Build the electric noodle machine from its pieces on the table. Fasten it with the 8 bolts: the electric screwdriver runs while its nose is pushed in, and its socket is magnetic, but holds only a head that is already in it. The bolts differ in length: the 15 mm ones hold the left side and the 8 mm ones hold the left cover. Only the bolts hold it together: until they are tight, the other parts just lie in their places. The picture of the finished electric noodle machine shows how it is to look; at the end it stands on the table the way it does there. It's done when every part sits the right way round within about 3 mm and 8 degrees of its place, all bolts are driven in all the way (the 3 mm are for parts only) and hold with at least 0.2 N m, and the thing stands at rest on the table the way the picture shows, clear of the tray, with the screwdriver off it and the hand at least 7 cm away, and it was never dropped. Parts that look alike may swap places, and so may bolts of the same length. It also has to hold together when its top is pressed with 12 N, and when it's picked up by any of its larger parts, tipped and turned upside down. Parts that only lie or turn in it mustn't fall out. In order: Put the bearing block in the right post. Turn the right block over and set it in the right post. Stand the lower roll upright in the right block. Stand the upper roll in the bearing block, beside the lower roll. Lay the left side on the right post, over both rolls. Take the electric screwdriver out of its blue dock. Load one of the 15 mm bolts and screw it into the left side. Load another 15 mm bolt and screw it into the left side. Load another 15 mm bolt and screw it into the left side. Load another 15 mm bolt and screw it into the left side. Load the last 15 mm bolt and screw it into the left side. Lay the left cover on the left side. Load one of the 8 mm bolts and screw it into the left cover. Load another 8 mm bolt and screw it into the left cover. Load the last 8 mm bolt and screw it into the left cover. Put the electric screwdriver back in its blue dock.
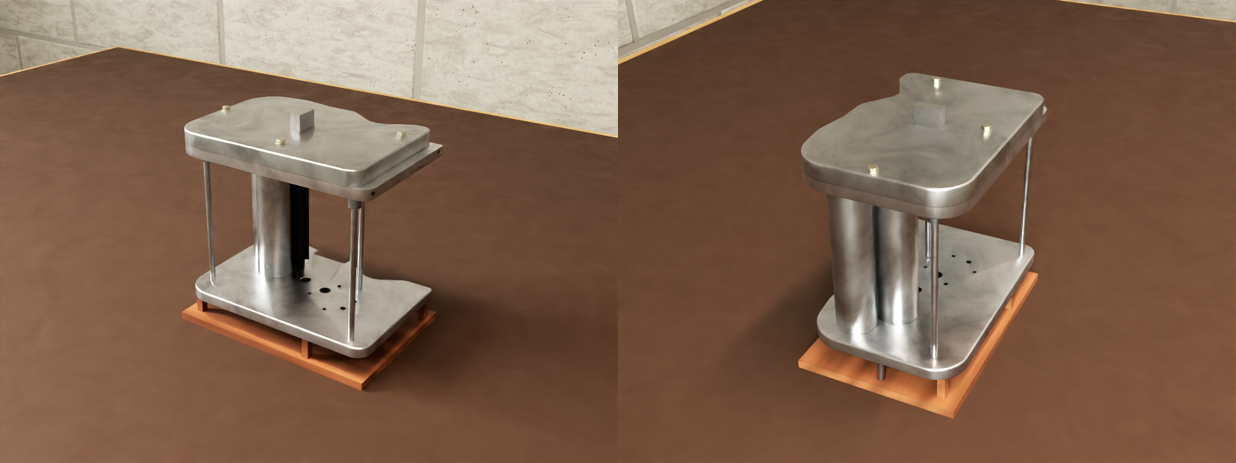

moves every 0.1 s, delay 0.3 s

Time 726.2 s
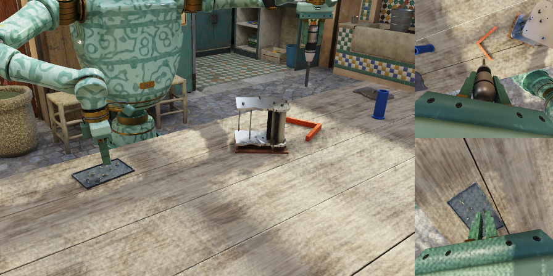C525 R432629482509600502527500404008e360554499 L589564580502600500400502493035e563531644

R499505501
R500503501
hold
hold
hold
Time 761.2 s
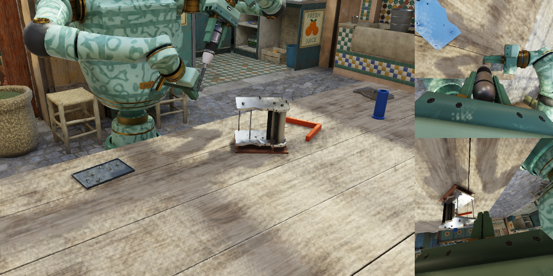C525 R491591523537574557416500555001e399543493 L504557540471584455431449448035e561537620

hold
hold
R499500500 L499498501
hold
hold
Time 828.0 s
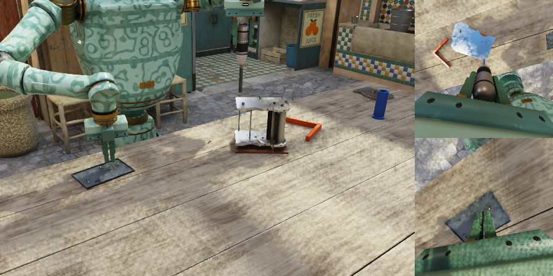C525 R432633496496600509594501533005e362566503 L527558546502600499400502493035e557520610

hold
R500500501
hold
hold
hold
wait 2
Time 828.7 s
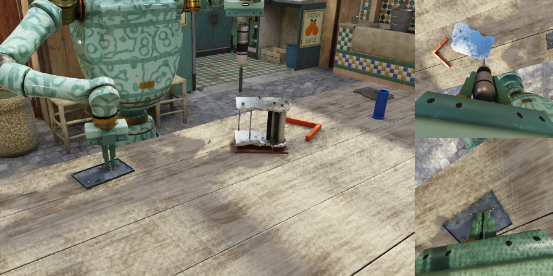C525 R432635496496600509594501533005e362566504 L527558546502600499400502493035e557520610

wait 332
R499501501
R498502501500499500500
R498503500500498500500
R499503500
R500503501
R500503501
R499502500
R499501500
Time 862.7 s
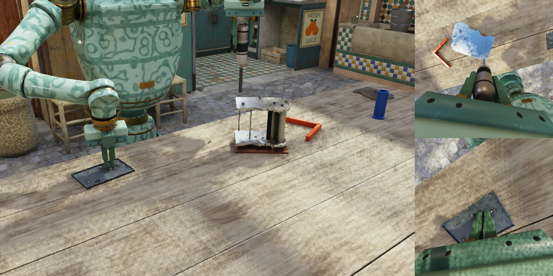C525 R432636496496599509594500535005e362567504 L527558546502600499400502493035e557520610

R500500500500500500495
hold
hold
hold
hold
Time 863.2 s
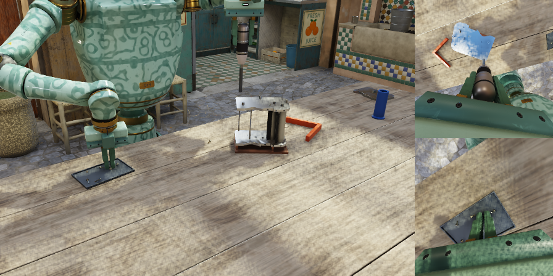C525 R432637496496599509594501535001e362567504 L527558546502600499400502493035e557520610

hold
hold
hold
hold
hold
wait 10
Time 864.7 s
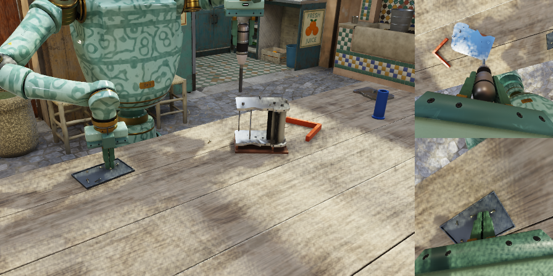C525 R432637496496599509594501535001e362567504 L527558546502600499400502493035e557520610

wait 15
R499496501
R499489500
R503482502500497498500
R510478506500492496500
R520475511500486493500
R531473516500479490500
R539473519500474487500
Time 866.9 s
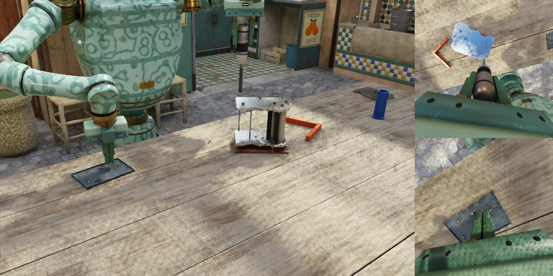C525 R434630497498600509592498540001e361565503 L527558546502600499400502493035e557520610

R544473520498471485500
R547473521496470484500
R548472521495469483500
R547472521494469483500 L499497500500500501500
R546472521492470483500 L499494498499499503500
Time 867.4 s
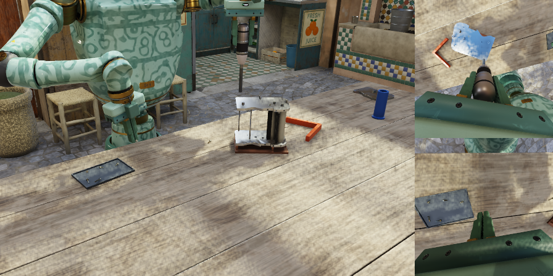C525 R454616507517598509561482577001e370566501 L527558546502600499400502493035e557520610

R545472522490471483500 L498493493498496508500
R544472522489473483500 L496497487497493517500
R539476520489476485500 L494501482497491524500
R530482515491482488500 L494505479497489529500
R520487510494488491500e514507505 L493506477497488530500
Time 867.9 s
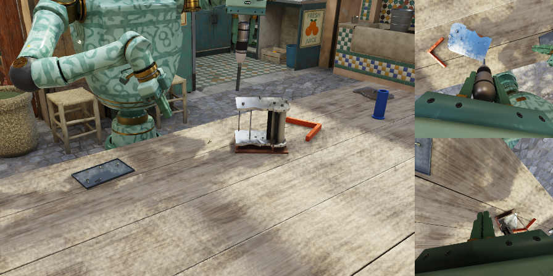C525 R478601518541591510505487599001e385569501 L526556543488599497401488488035e558522610

R512491506496492495500 L492505478499489529500
R508494504498495497500 L492504480500491526500
R505496502499497498500 L493504485500493520500
R503498502 L493504490500496513500
R501498501499500499500 L493503495500498507500
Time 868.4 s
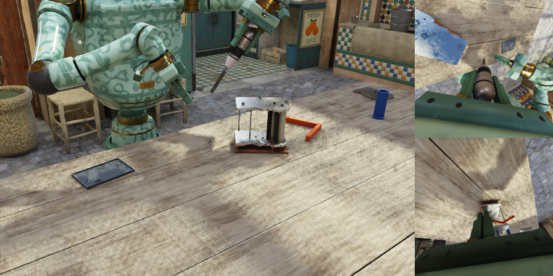C525 R489595523550586510482499598001e393571502 L523559531442581489424441472035e557534608

L494503497500499504500
R499500500500500500500 L495503499
L497502499
L498500500
hold
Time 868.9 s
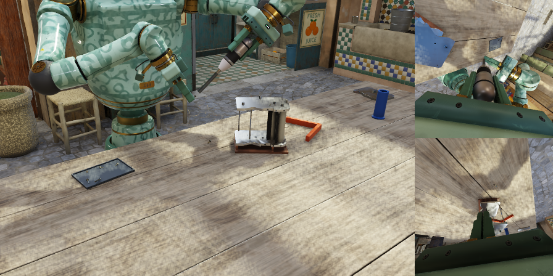C525 R490594523551585510481500598001e393571503 L520562528432572486434432468035e556539607

R499498501
hold
hold
hold
hold
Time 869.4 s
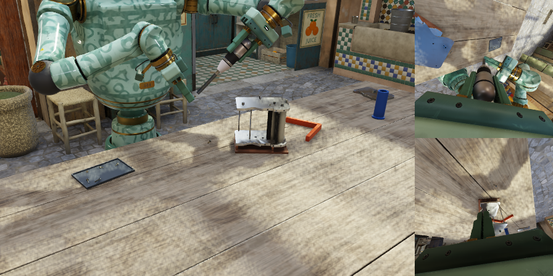C525 R490594523551585510481500598001e393571503 L520562528432572486434432468035e556539606

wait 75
R500499501
R502497501
R503496501
R503496501
R502496501
R502497501
hold
R501499501
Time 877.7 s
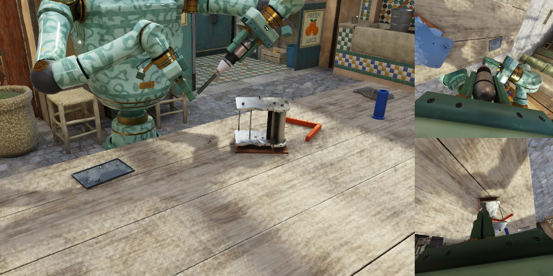C525 R491593524551585510481500598001e395570502 L520562528432572486434432468035e556539606

hold
R500498501
R499498501
R499498500
R499498499
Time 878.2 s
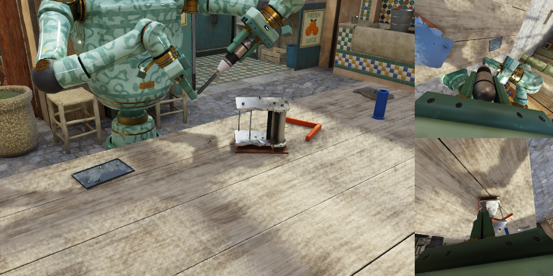C525 R492592524551585510481500598001e396570502 L520562528432572486434432468035e556539606

hold
R500499500
R501500500 L500499501500500500500
hold
R501500502 L499499501
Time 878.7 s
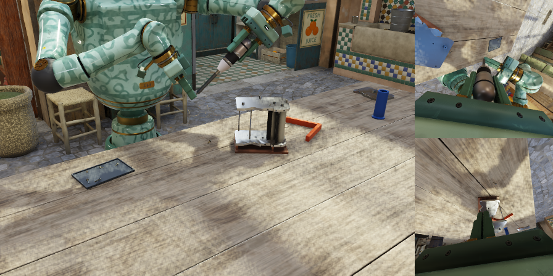C525 R491592524551585510481500598001e395570502 L520562528432572486434432468035e556539607

R500499502
R499498501
hold
hold
hold
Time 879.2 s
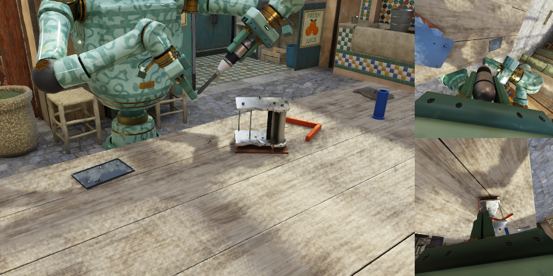C525 R491592524551585510481500598001e396570502 L520562528432572486434432468035e556539607

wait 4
L499499501499501500500
L499499501494506499500
L499499501489511498500
L499499500487513498500
L499499500487514497500
L499499501487514497500
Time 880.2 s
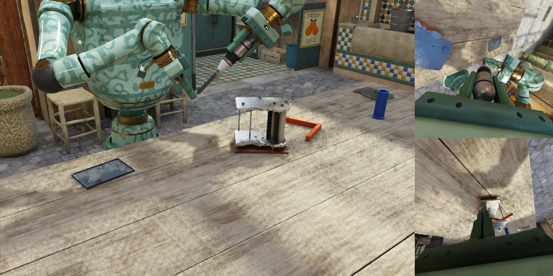C525 R491592524551585510481500598001e396570502 L520562528432572485430431483035e556540607

L499500501487513498500
L499500501487513498500
L499499501487513497500
L499499501487513497500
L499499501488513497500
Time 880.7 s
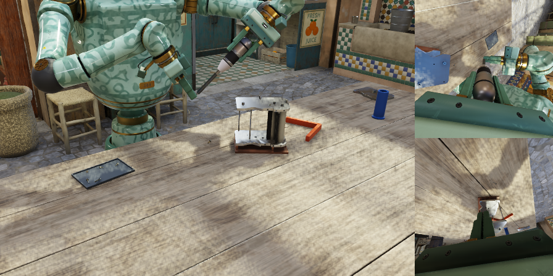C525 R491592524551585510481500598001e396570502 L520562528432572485427433514035e555544606

L499499500488514497500
L499499500487514497500
L499499501487513498500
L500498501488513497500
L500498501488513497500
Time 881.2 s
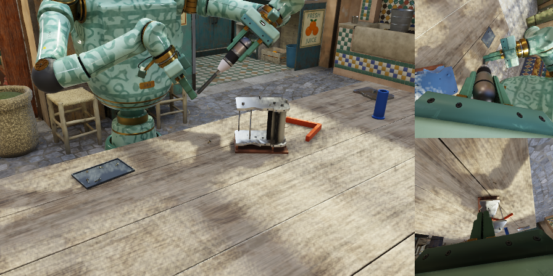C525 R492592524551585510481500598001e396570502 L520562528432572485431445547035e554547605

L500499501487514497500
L500499501487514497500
L500499501489512498500
L500499501493507499500
hold
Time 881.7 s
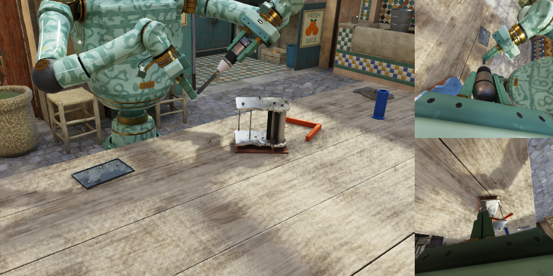C525 R492592524551585510481500598001e396570502 L520562528432571484445464576035e553549603

hold
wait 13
R498500500
hold
hold
hold
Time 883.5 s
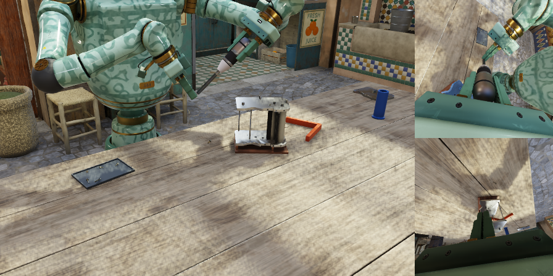C525 R492592524551585510481500598001e395570502 L520562528431571484448468579035e553550603

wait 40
R499501500500500500514
R499501500500500500512 L500498501
hold
hold
R499499501 L500498501500500500500
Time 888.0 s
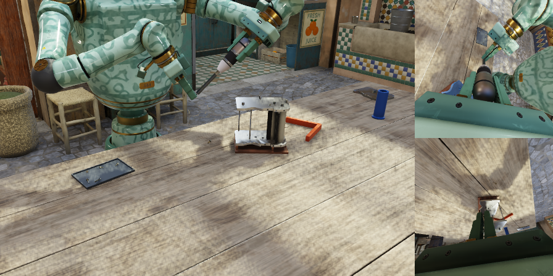C525 R491592524552585511481500598014e395570502 L520562528431571484448468579035e553550603

R496497500501503501500 L503495502
R494497500504507502500 L506491504502498498500
R497500502508515504500 L507491508507493494500
R500504504512523506500 L505492511513488490500
R501506504515528507500 L505492514516484487500
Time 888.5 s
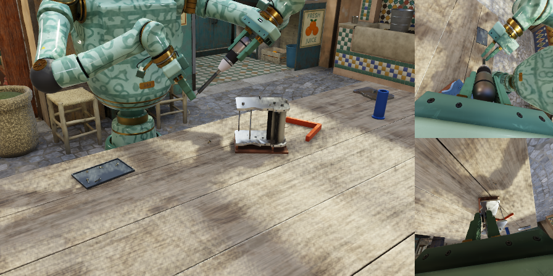C525 R490592523551585510485497599013e394569502 L521561529433572484447468578035e553548604

R501507503516530507496 L505492516517480484500e507474508
R501507504515531507500 L504492517516478483500
R502507505515531507500e509501503 L504492517515478483500
R502507505515531507500 L505492517513477483500
R502508504514532507500 L505493516511476482500
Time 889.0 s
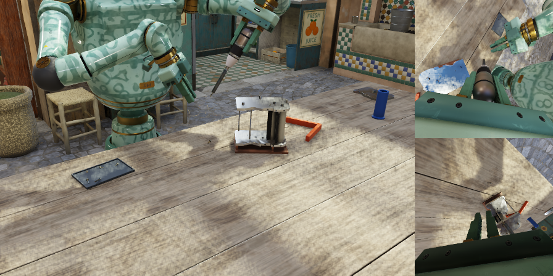C525 R491595525545589509536473589009e398568501 L524558536459590489418468547035e557536608

R503508504513532507500 L504494516509477482500
R503508504513532506500 L504495515507479484500
R503508504513532506500 L504497511505484488500
R503507504512533506500 L502499507503489492500
R503507503511533506500e511501504 L500502504501494496500
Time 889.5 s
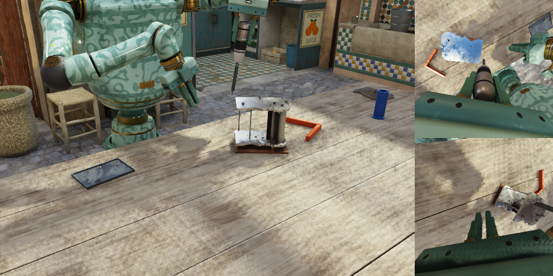C525 R494599526539592508581461545009e402568503 L527555544494600497400494504035e557520610

R503507504511533506500 L499504502
R502508504511533506500 L500504501
R502508504511533506500 L500503500
R502508504510533505500
R502508505509534505500
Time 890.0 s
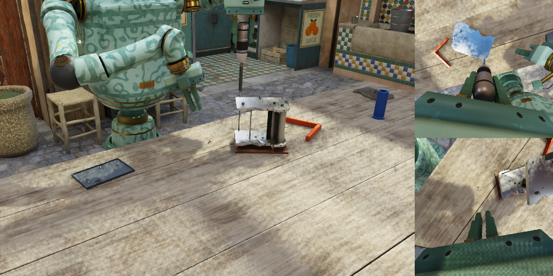C525 R495604526533594506593468482009e408568504 L528557546501600499400501493035e557517611

R503507505509534505500
R503507504508534505500
R502507504508534505500e510501505
R502507504508534504500
R502508504507534504500
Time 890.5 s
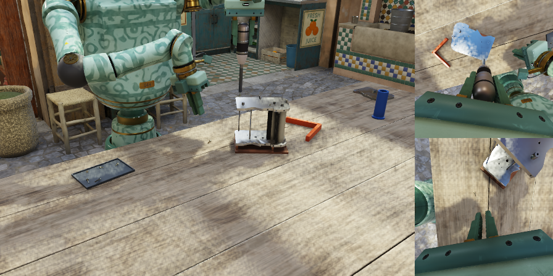C525 R496609528526596503561485422009e413567505 L528558546501600499400501493035e557518611

R502508503506534504500
R502507503506535504500
R502507504506535504500
R502508504505535504500
R502508505504535503500
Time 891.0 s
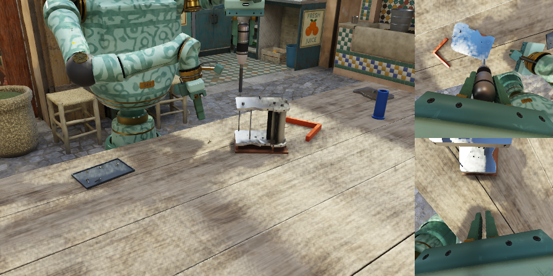C525 R496613529521598500509499400009e418567508 L528558546501600499400501493035e557518611

R501508504504535503500
R501508504504535503500e508502506
R502508504503535503500
R502507505503535503500
R502507505502535502500
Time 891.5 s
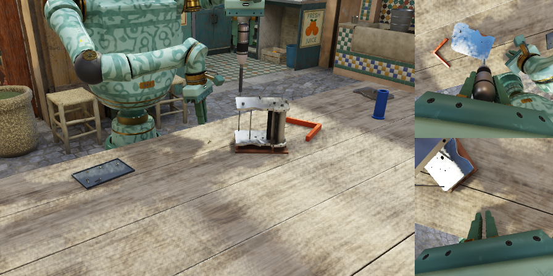C525 R496618532514599497446505416009e423566510 L528558546501600499400501493035e557518611

R502509504501535502500
R503509503501535502500
R503509503501535502500
R503510504500535502500
R502510504499535502500
